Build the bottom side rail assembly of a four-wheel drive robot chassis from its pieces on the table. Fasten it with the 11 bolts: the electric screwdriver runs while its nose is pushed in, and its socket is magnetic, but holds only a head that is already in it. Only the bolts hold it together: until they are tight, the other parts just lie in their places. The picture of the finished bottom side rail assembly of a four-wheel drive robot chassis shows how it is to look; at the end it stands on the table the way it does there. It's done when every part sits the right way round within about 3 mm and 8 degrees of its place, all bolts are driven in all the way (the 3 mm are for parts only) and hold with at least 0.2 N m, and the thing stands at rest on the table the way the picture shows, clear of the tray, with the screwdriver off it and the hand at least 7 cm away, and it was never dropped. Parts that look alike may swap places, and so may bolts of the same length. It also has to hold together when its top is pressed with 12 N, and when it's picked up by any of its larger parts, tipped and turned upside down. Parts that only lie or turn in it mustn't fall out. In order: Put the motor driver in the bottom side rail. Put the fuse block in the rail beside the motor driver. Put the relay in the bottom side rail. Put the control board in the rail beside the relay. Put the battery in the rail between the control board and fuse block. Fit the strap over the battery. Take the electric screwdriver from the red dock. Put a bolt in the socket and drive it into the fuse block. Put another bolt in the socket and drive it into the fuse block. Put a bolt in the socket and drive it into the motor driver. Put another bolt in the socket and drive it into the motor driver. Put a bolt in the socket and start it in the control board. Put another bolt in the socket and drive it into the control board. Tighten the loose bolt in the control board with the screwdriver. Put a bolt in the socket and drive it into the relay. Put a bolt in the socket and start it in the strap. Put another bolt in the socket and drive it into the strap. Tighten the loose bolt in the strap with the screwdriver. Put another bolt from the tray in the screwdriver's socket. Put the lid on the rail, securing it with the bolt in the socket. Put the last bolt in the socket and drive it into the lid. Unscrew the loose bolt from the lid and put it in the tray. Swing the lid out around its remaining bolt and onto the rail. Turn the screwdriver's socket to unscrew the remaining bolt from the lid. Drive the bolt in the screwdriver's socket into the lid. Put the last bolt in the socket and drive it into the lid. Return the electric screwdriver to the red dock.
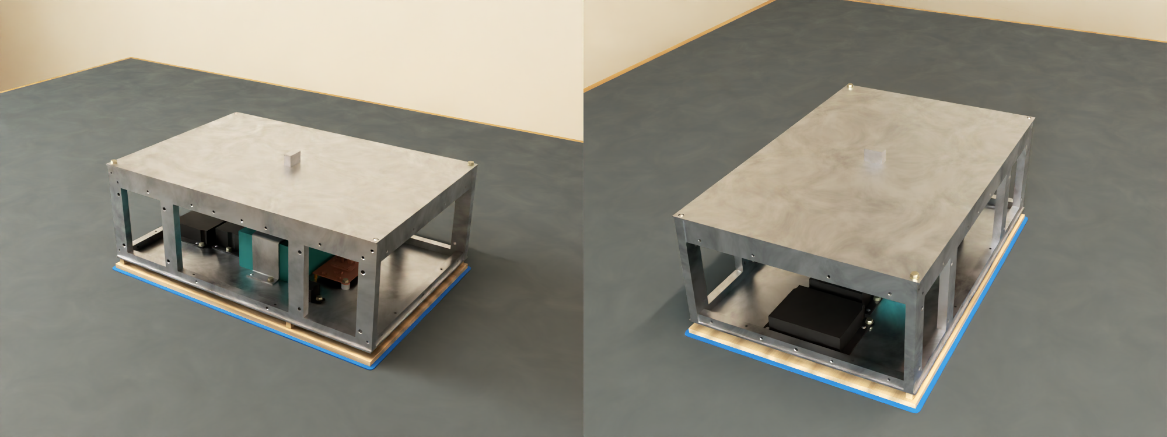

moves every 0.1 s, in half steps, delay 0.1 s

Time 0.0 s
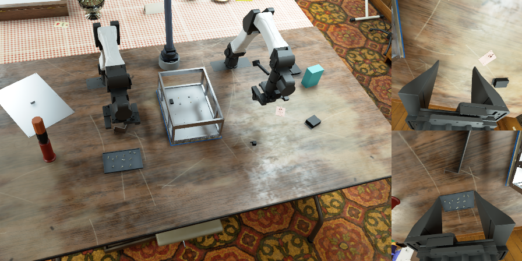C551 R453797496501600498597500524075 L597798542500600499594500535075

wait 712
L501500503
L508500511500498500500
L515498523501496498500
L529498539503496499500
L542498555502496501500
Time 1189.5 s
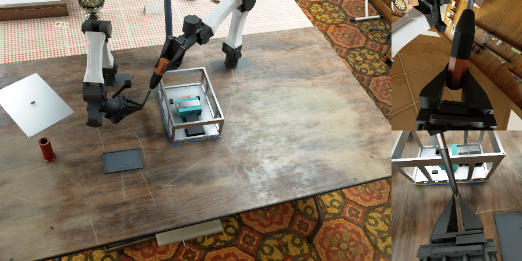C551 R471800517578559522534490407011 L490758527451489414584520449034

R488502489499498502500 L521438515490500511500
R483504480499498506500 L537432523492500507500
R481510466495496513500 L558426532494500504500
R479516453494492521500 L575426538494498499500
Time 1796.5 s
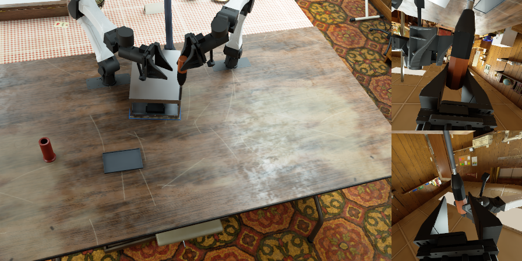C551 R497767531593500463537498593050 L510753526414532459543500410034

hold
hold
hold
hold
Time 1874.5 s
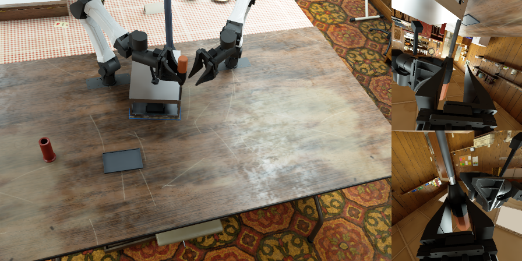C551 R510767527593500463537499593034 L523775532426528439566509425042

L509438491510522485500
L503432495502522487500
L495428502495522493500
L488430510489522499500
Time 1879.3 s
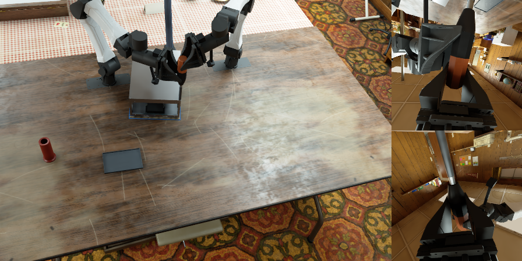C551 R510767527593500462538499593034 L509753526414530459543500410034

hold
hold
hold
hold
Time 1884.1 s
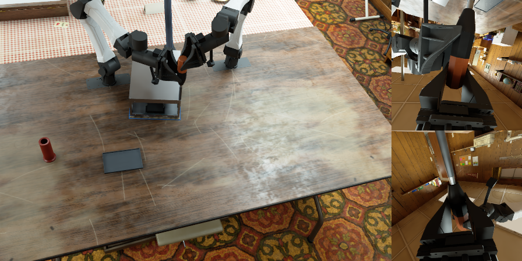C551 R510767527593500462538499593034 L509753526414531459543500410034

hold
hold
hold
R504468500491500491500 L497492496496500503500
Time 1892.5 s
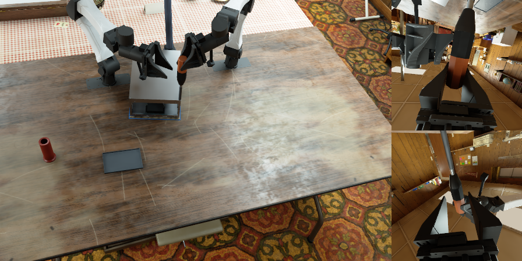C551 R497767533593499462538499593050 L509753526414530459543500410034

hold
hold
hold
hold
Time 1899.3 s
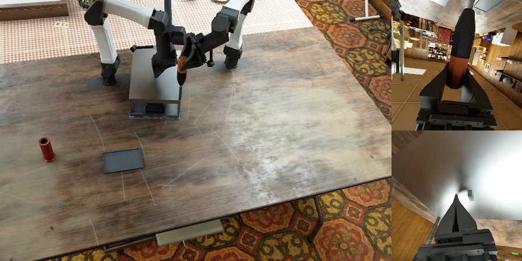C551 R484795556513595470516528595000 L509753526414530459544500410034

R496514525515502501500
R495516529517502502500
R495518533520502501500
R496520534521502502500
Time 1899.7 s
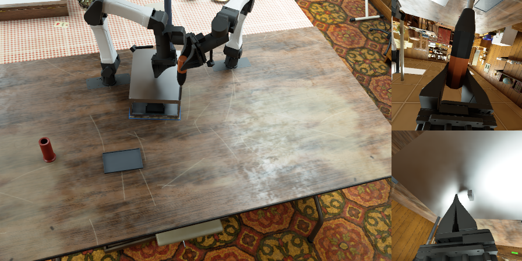C551 R484795556513595470516527595000 L509753526414530459544500410034

R496522538523502503500
R495522540525502504500
R495522540
R494522542526504502500
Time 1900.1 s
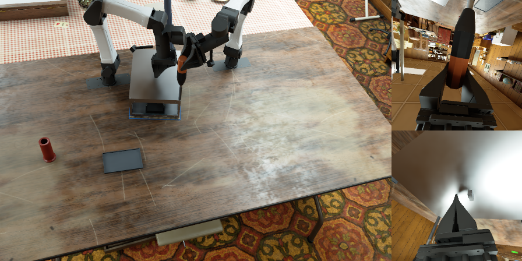C551 R484795556514594470517527595000 L509753526414530459544500410034

hold
hold
hold
hold
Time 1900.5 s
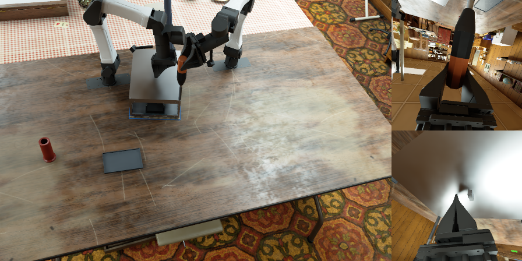C551 R484795556514594470517527595000 L509753526414530459544500410034

hold
hold
hold
hold
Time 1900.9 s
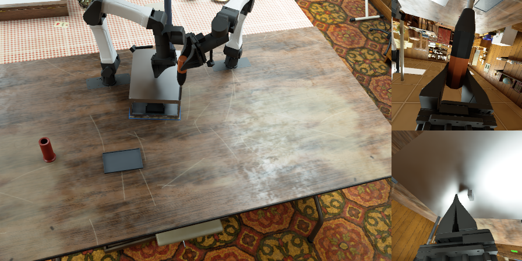C551 R484795556514594470517527595000 L509753526414530458544500410034

hold
hold
hold
hold
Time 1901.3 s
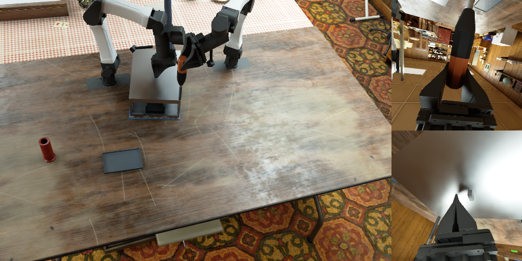C551 R484795556514594470517527595000 L509753526414530458544500410034

hold
hold
hold
hold
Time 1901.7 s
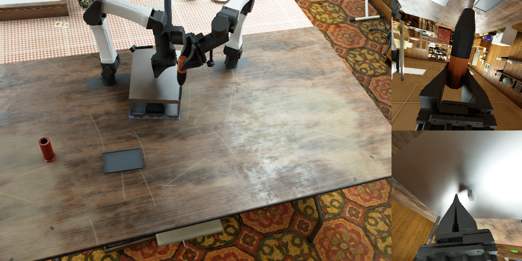C551 R484795556514594470517527595000 L509753526414530458544500410034

hold
hold
hold
hold
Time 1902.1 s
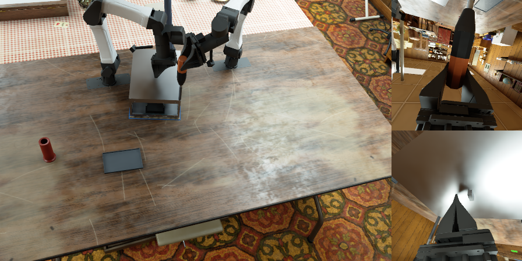C551 R484795556514594470517527595000 L509753526414530458544500410034

hold
hold
hold
hold
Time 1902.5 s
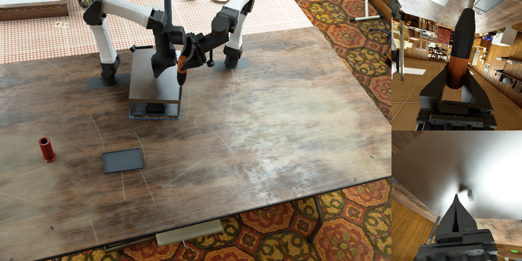C551 R484795556515594470517527595000 L509753526414530458544500410034

hold
hold
hold
hold
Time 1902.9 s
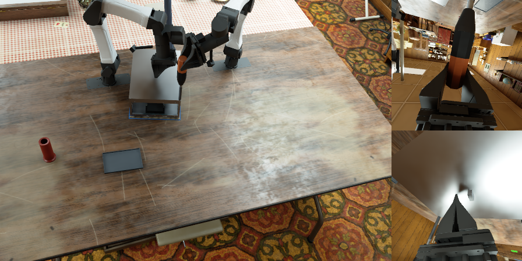C551 R484795556515594470517527595000 L509753526414530458544500410034

hold
hold
hold
hold
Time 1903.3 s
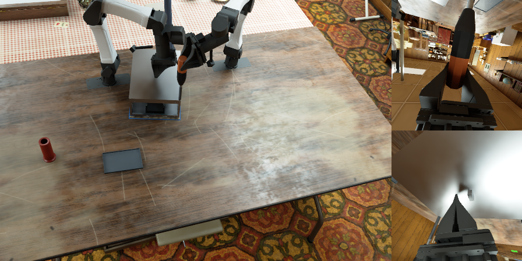C551 R484795556515594470517527595000 L509753526414530458544500410034

hold
hold
hold
hold
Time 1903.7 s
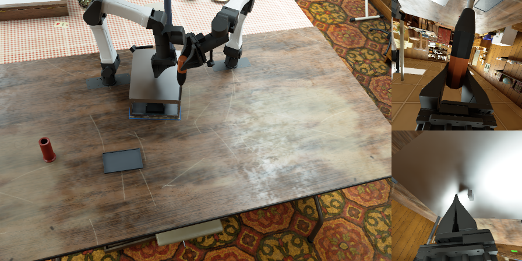C551 R484795556515594470517527595000 L509753526414530458544500410034

hold
hold
hold
hold
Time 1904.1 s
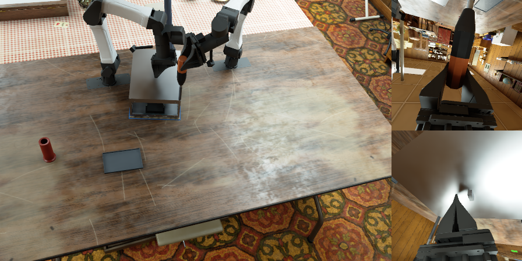C551 R484795556515594470517527595000 L509753526414530458544500410034

hold
hold
hold
hold
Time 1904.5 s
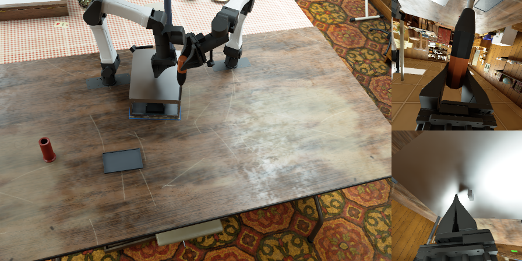C551 R484795556515594470517527595000 L509753526414530458544500410034

hold
hold
hold
hold
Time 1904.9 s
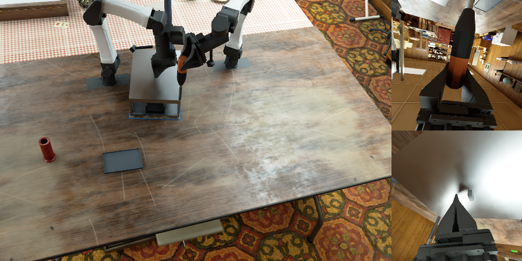C551 R484795556515594470517527595000 L509753526414530458544500410034

hold
hold
hold
hold
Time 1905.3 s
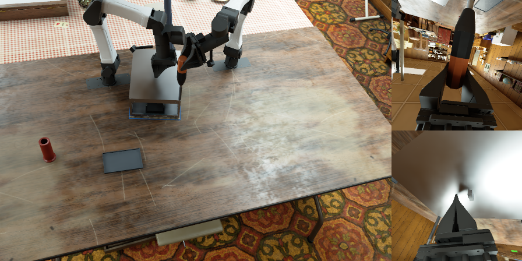C551 R484795556515594470517527595000 L509753526414530458544500410034

hold
hold
hold
hold
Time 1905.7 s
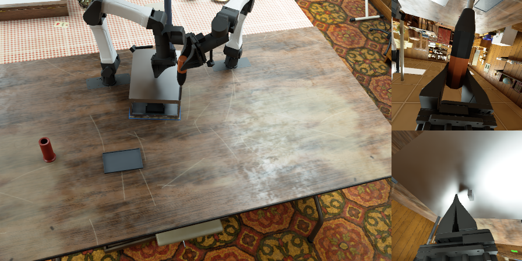C551 R484795556515594470517527595000 L509753526414530458544500410034

hold
hold
hold
hold
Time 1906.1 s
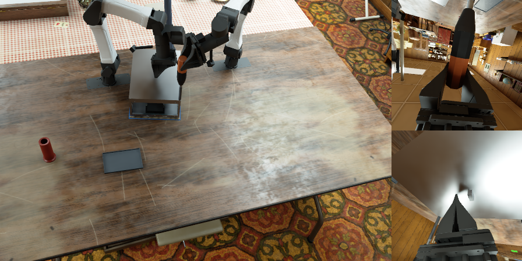C551 R484795556515594470517527595000 L509753526414530458544500410034

L493468492485504508500
L495464493482504509500
L495458493481506511500
L493452492478506512500
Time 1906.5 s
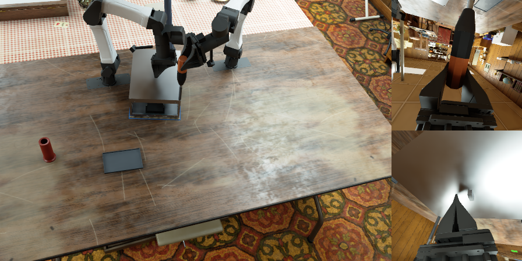C551 R484795556515594470517527595000 L510753527414530458544500410034

L490448493476506512500
L490442493473508513500
L491434491470508516500
L489430490467508517500
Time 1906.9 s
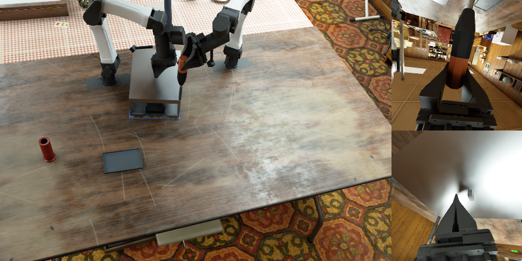C551 R484795556515594470517527595000 L510753527414529458544500410034

L489426490465508516500
L490426488465510516500
L490426488465510516500
L489426490
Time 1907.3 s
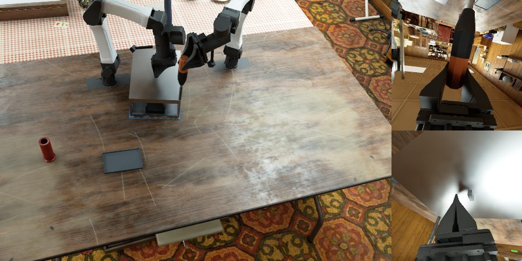C551 R484795556515594470517527595000 L511753527413528458544500410034

L489426490465508516500
L489424490
hold
L488426492
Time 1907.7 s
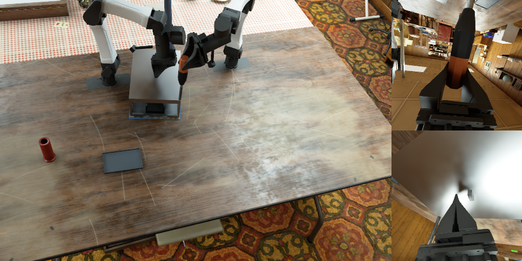C551 R484795556515594470517527595000 L511753527413527458544500410034

hold
hold
hold
hold
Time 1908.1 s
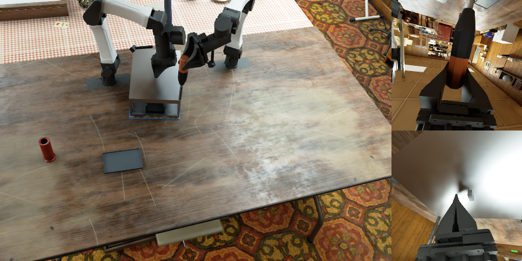C551 R484795556515594470517527595000 L511753527413527458544500410034

hold
hold
hold
hold
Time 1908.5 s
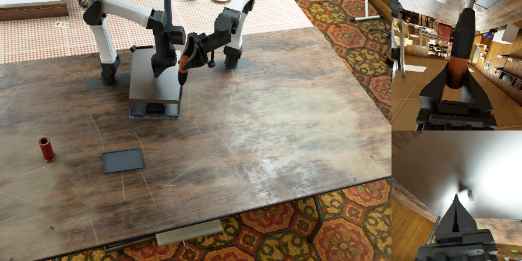C551 R484795556515594470517527595000 L511753527413527458544500410034

hold
hold
hold
hold
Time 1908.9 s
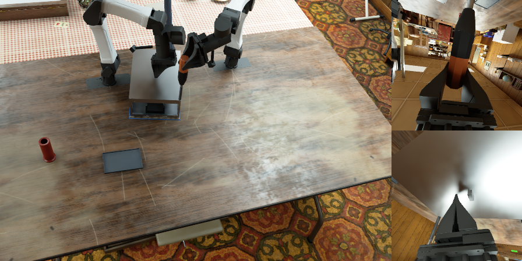C551 R484795556515594470517527595000 L511753527413527458544500410034

hold
hold
hold
hold
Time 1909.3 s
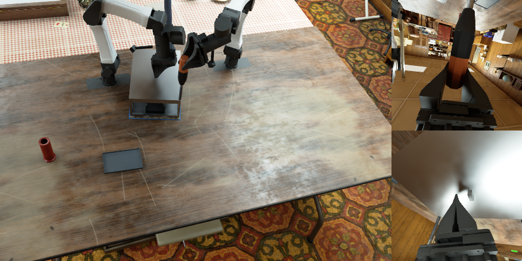C551 R484795556515594470517527595000 L511753527413527458544500410034

hold
hold
hold
hold
